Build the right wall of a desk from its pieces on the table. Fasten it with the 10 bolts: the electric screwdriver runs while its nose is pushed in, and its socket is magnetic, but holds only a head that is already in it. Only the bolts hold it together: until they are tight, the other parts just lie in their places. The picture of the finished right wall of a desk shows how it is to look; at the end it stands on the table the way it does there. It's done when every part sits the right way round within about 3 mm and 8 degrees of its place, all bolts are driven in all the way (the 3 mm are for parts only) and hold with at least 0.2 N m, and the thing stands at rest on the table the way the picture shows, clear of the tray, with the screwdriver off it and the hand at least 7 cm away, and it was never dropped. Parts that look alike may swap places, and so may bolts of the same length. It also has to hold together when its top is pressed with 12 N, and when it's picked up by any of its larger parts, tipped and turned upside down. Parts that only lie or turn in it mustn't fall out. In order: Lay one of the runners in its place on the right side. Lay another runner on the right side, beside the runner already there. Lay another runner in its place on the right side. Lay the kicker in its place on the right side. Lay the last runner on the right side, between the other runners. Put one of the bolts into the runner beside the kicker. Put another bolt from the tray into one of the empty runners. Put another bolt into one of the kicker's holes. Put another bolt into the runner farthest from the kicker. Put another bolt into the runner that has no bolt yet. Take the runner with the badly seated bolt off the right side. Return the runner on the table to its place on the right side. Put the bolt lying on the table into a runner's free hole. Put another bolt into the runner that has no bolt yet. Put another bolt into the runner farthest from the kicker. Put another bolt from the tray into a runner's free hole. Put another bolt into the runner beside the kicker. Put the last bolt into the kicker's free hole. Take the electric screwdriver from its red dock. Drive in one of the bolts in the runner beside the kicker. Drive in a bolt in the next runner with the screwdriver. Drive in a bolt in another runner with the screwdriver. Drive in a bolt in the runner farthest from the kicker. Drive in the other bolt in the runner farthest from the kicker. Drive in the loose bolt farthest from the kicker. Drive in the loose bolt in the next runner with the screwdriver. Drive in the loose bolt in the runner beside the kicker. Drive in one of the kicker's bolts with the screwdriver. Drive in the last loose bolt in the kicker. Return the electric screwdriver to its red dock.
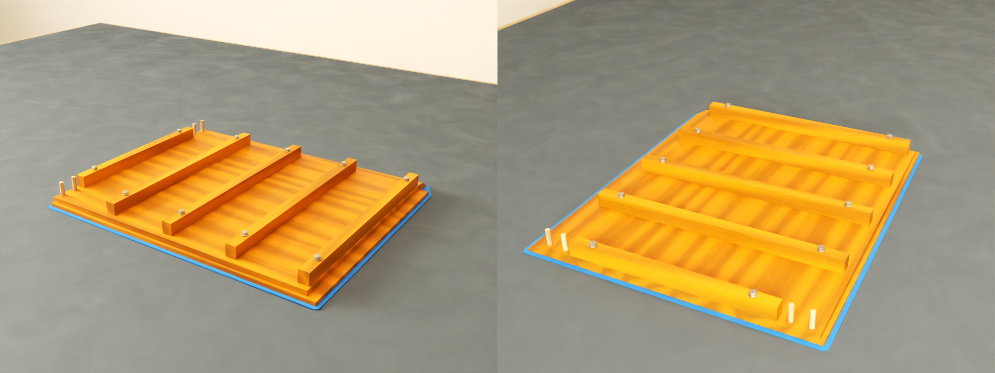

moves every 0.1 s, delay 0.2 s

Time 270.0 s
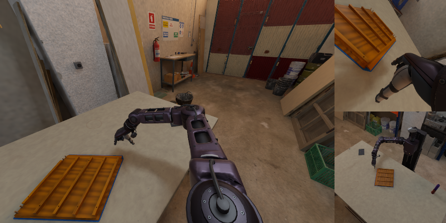C533 R442624358500600504400500498061t513489603i513588604m505537563r492533556l482533550e527566339 E446533

B491435500
B491435499
B490436499
B490438500
B491439500
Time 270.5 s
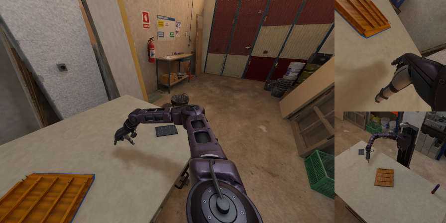C533 R442624358500600504400500498061t513489603i513588604m505537563r492533556l482533550e525566336 E446533

B492442499
B492444499
B492447500
B493451500
B493454500
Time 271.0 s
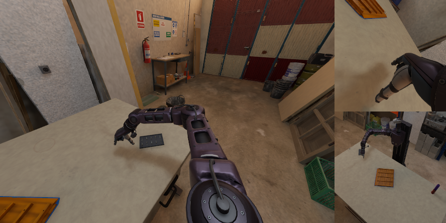C533 R442624358500600504400500498061t513489603i513588604m505537563r492533556l482533550e527566338 E446533

B494459499
B494464499
B495468500
B496473500
B497479500
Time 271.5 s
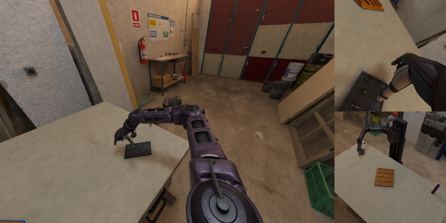C533 R442624358500600504400500498061t513489603i513588604m505537563r492533556l482533550e527566339 E446533

B498484500
B498489500
hold
hold
hold
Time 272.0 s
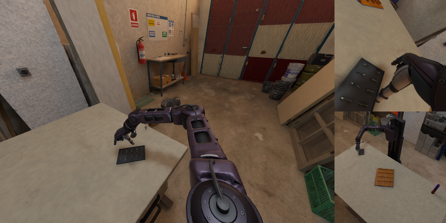C533 R442624358500600504400500498061t513489603i513588604m505537563r492533556l482533550e527566338 E446533

hold
hold
hold
hold
hold
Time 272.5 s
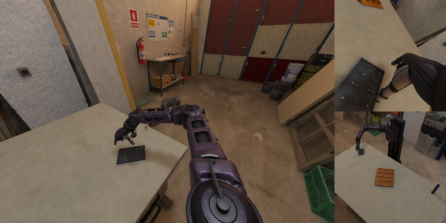C533 R442624358500600504400500498061t513489603i513588604m505537563r492533556l482533550e527566339 E446533

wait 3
Rt500501500i499498500
Rt500508501i499491499
R500500499499500500500t500512496i500488493
R501499499t500515490i500489490
R501499500498499500500t500513487i501490487
R502499500497498500500t500509490i500497494
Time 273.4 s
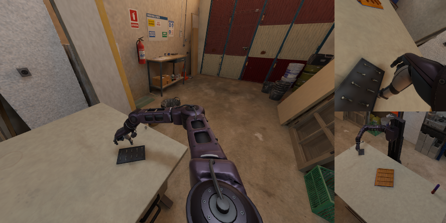C533 R442624358500600502400500498038t513504598i513573597m505537563r492533556l482533550e527566339 E446533

R502499500496498500500i500496496
R503498500496499500500t500506498i500496499
R503498500496499500500t501505499
R503499499495498499500t502512500i502488500
R504499498493497499500t501505500i501497499m500500499
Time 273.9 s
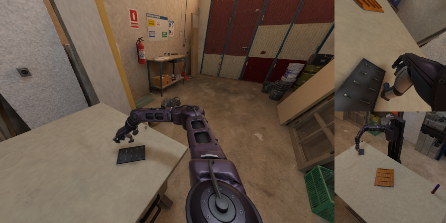C533 R444623358500600496400499496026t513513591i513566592m505537563r492533556l482533550e527567339 E446533

R503499497491496499500t500508498i501491497m500500498r500500498l500500498
R503498496489496499500t501515494i502485492m500500497r500500497
R503498495488496499500t502521490i504479489m500500497l501500498
R503499495489496499500t503520491i504483491m500500497r500500497l501500498
R502499495492496499500t502514494i502489497m500500497
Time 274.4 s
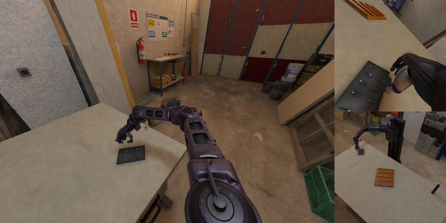C533 R446623357502598478401500489000t515532586i516547585m505537560r492533553l482533548e524569339 E446533

R502499497495497499500t502511496r500500498l500500498
R501499498t502511495i502489497m500500497r500500498l500500498
R500499498499500500500t499490503i498507505m500500505r500501503l500500503
Rt500490503
hold
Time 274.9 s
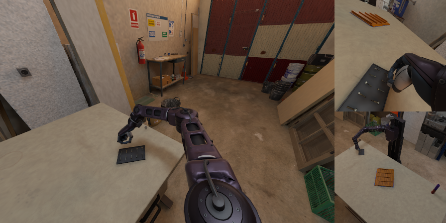C533 R446623355504595469401499485000t515536588i516545588m505537557r492533551l482533546e521570339 E446533

Rt500495502r500500502
hold
Ri500501500
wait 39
R501496499
R502493499
R508493499500499499500
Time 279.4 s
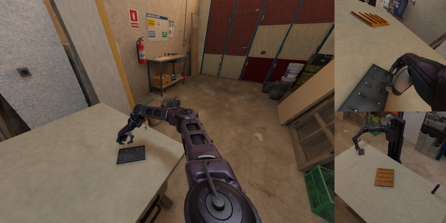C533 R446623355504595469401499485007t515526591i515553592m505537562r492534555l482533550e522570339 E446533

R515495498
R526500498500498499500
R535508498500497499500
R534517498
R528522499500498500500
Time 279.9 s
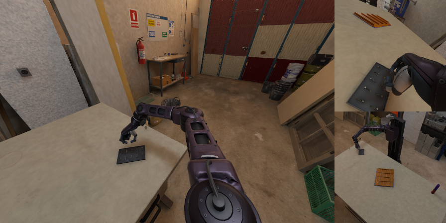C533 R457622355507595470402501482007t515526591i515553592m505537562r492534555l482533550e531569338 E446533

R519523499500498499500
R511521498
R504516498e499502500
R501510498
R499505499
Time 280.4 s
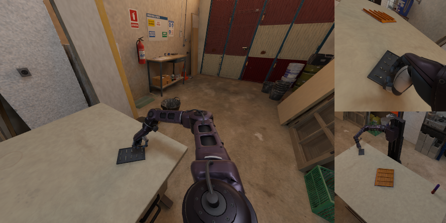C533 R466633354508595469402502480007t515526591i515553592m505537562r492534555l482533550e535572337 E446533

hold
R500499499
hold
R500499499
hold
hold
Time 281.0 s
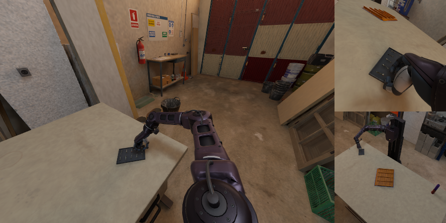C533 R466634354508595470402502480007t515526591i515553592m505537562r492534555l482533550e535572337 E446533

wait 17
R500500497500499500500
R500501496
R500501495501499501500
R501501495501498501500
R501501494
R500502495500499500500
R500502495500498501500
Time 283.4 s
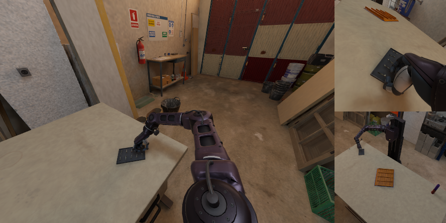C533 R467635353508595471403501477007t515526591i515553592m505537562r492534555l482533550e536572337 E446533

R501501495
R501501495500499500500
R500502495500499500500
R500503496
R500503497
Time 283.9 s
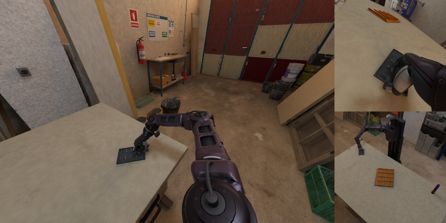C533 R467636350508595471403500475007t515526591i515553592m505537562r492534555l482533550e537572337 E446533

R501502498
hold
R500500499
hold
hold
